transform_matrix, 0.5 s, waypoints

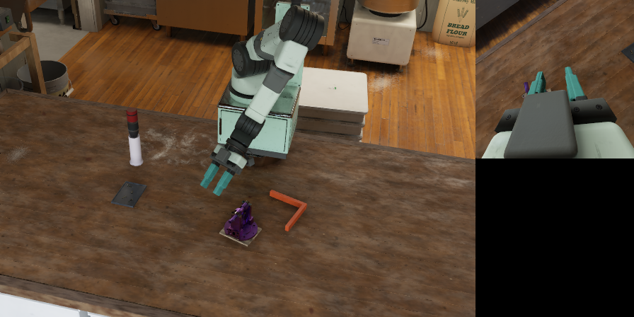R 435 -54 160, 68 -35 -64, -47 -88 -1, 42. Camera 1693 292 1228, -79 -17 -59, -23 97 3
matrix: 0.566 -0.466 0.680 0.435 -0.305 -0.885 -0.352 -0.054 0.766 -0.008 -0.643 0.160; gripper: 0.042

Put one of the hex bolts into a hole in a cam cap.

matrix: 0.552 -0.616 0.562 0.413 -0.438 -0.787 -0.434 -0.179 0.710 -0.007 -0.704 0.181; gripper: 0.019
